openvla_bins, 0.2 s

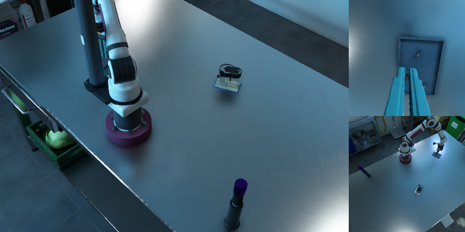R -303 -270 1712, 0 69 73, -92 -29 27, 6. Camera 1102, 1 -69 -73

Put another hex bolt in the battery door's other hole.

158 127 113 119 125 100 0
